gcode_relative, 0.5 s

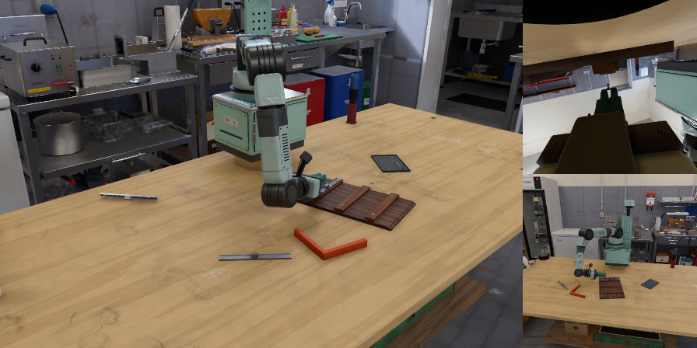R 352 -79 70, -24 95 -18, -97 -25 -3, 5. Camera 1220 -1065 647, -69 60 -40, 66 75 0

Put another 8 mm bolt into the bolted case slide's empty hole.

G91 G1 X-2.2 Y-5.7 Z-17.4 A1.1 B1.2 C-0.8 S5.2
